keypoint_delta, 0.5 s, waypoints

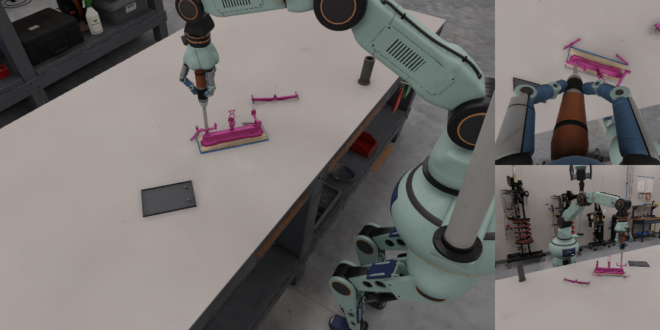R -127 625 888, -1 100 1, 100 1 5, 22, tips 0 -25 144, 14 7 142, -14 7 142. Base. Camera 836, 0 73 69, 100 1 0

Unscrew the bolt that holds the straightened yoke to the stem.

R500500503517500485479500511t501529484i479482482m518484485
